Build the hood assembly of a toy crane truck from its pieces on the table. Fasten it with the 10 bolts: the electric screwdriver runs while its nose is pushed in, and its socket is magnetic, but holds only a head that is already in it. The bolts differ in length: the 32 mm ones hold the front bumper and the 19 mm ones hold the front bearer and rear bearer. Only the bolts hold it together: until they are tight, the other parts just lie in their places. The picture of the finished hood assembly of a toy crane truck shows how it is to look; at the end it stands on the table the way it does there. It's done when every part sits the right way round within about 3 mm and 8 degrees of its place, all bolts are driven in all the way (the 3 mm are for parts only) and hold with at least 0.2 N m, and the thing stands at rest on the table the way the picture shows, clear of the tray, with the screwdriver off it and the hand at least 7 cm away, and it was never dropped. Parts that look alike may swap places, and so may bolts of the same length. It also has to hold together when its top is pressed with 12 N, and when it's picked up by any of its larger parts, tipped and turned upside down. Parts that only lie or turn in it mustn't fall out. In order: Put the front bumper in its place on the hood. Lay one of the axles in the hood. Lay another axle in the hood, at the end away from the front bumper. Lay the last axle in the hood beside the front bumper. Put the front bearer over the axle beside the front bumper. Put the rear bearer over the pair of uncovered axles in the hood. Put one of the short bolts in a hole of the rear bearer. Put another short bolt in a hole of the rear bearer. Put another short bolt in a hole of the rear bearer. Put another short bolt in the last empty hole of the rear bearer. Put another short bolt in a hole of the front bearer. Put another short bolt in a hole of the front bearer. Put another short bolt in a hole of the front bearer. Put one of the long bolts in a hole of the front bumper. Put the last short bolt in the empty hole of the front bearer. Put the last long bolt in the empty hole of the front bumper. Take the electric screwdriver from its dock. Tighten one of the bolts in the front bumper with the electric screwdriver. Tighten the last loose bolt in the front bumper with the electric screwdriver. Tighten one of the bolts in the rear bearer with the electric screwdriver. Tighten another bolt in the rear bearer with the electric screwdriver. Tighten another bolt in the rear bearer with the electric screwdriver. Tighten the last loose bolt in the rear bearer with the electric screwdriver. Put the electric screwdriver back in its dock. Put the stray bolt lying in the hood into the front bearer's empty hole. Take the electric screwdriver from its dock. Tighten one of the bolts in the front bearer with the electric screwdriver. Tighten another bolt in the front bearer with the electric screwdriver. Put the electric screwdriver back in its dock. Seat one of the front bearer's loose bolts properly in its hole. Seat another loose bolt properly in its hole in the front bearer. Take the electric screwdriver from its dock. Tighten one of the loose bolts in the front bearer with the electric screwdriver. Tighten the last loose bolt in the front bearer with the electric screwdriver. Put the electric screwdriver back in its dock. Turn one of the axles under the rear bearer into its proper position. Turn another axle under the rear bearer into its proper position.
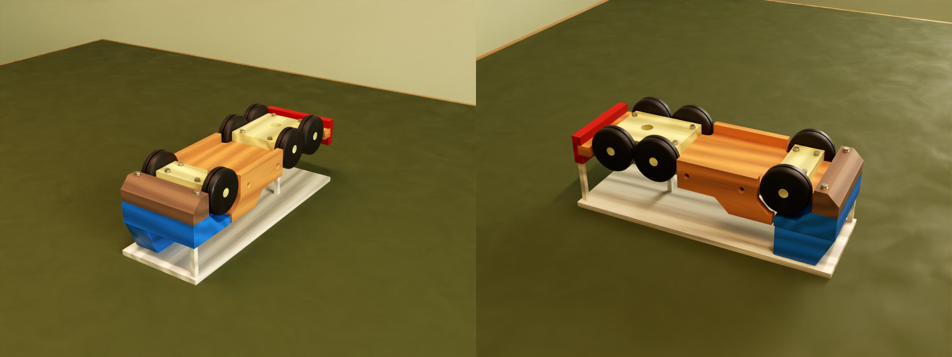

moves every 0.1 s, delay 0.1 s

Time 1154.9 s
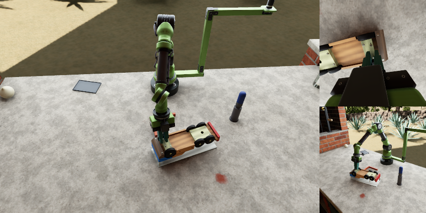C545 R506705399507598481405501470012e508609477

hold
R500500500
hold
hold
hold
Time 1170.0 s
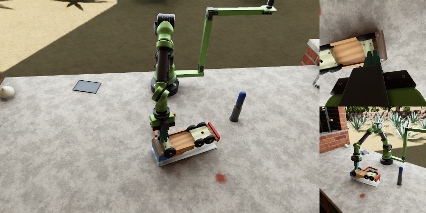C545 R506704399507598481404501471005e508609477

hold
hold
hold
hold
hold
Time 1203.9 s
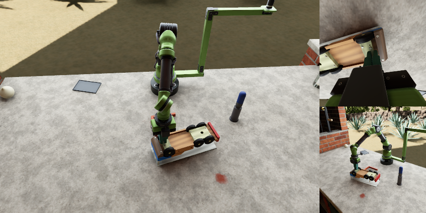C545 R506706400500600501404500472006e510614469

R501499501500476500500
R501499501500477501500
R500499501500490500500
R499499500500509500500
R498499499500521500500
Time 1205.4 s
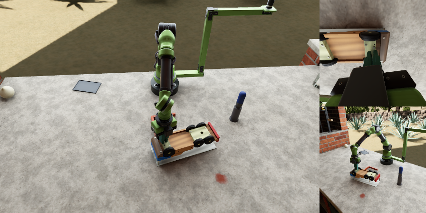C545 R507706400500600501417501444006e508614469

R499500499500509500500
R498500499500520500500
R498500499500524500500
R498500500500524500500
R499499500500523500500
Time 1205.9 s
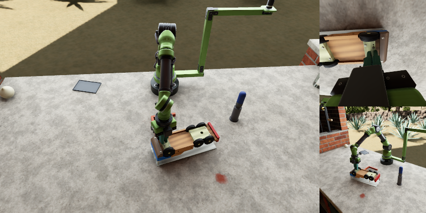C545 R506706400500600501408500460006e509614469

R500500500500510500500
R501500500500491500500
R501500501500479500500
R499500500500506500500
hold
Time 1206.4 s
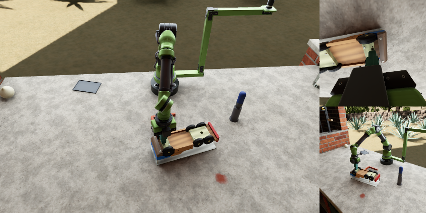C545 R506706400500600501407501464000e510614469

R500500500500508500500
hold
hold
hold
hold
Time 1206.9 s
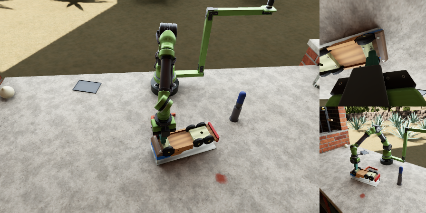C545 R506706400500600501403500477000e510614469

hold
hold
hold
hold
hold
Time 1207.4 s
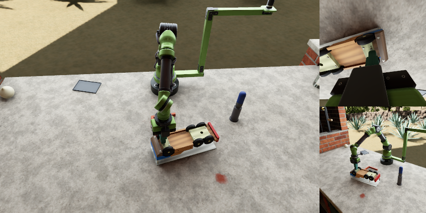C545 R506706400500600501403500477000e510614469

hold
hold
hold
hold
hold
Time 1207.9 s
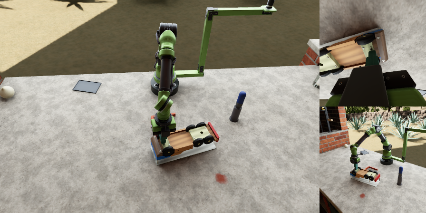C545 R506706400500600501403500477000e510614469

hold
hold
hold
hold
hold
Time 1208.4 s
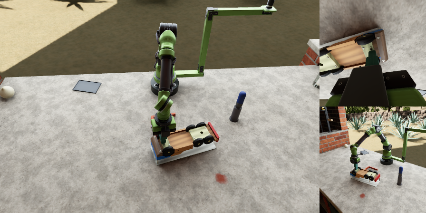C545 R506706400500600501403500477000e510614469

hold
hold
hold
hold
hold
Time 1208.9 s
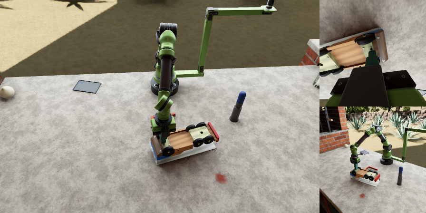C545 R506706400500600501403500477000e510614469

hold
hold
hold
hold
hold
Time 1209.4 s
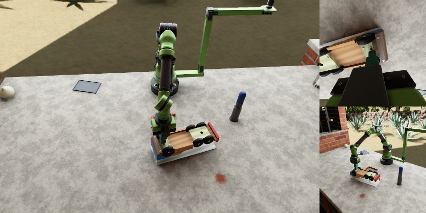C545 R506706400500600501403500477000e510614469

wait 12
R500498499
R501496498
R501491498500498500500
R500486499500495499500
R500487499500487497500
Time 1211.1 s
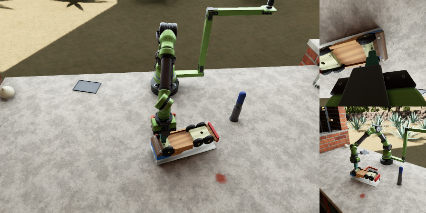C545 R506703399501600501403501475000e510614469

R500492500500477495524
R501496501499470494500
R501497500498468493500
R501497500498468492500
R500497500497468492500
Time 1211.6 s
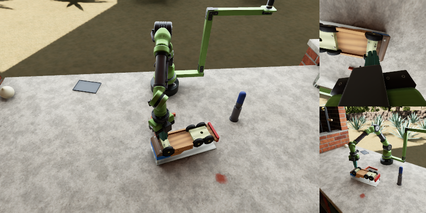C545 R506699399512599502429510430016e504614470

R500498500496467493500
R501497500495467493500
R501497500494468492500
R500497500494469492500
R500498501494471493500
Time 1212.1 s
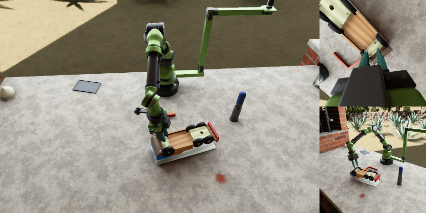C545 R507698399524597503483508402024e496615470

R501498501494475494500
R501499500495481495500
R500499500497488497500
R500500500498494498500
R500500500
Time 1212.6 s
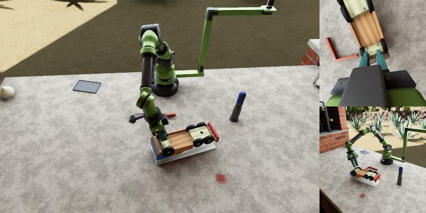C545 R507697399531595504514500401024e493616470

hold
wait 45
R500500500501501501500
R500500500501504502500
R499501500503511503500
R499501501504517505487
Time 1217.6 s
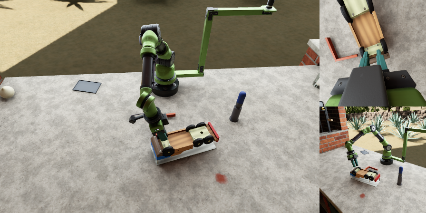C545 R507697399529595504509502400024e494616470

R499502501505523506500
R499502502506528507500
R499503503506532508500
R499503503505533509500
R499504502505532508500
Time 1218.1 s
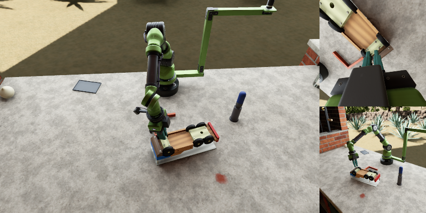C545 R506698400520598502466509406011e499614471

R499504502504532508500
R499504503503533508500
R499503503502533508500
R498505502501529507500
R499507501500524506500
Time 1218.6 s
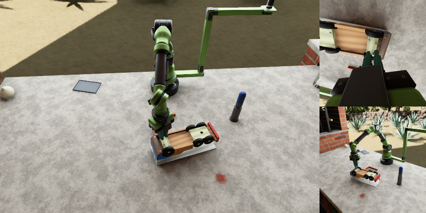C545 R506701401505600501415504448011e507612472

R500508500500516504500
R500509500500508502500
R500507500
hold
hold
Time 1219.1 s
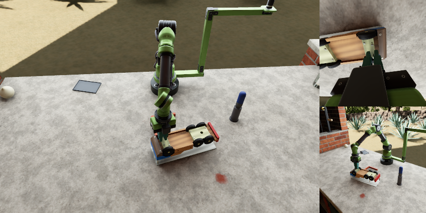C545 R505705402500600500406500466011e509613471

hold
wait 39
R500501500
R500502500
R500503500
R500503500
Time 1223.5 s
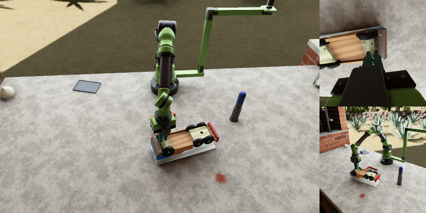C545 R505705402500600500406500466011e509613471

R500503500
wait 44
R500500500500500500489
hold
hold
hold
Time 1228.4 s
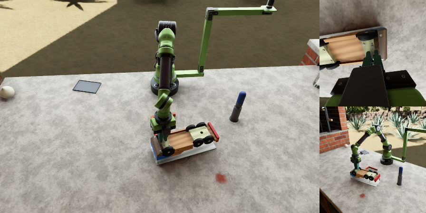C545 R505706402500600500406500466008e509613471

hold
hold
hold
hold
hold
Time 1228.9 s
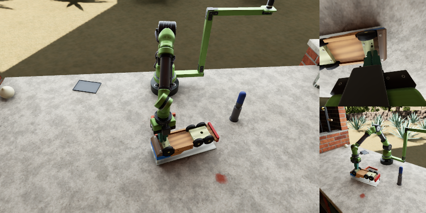C545 R505706402499600500406499466006e509613471

hold
hold
hold
hold
hold
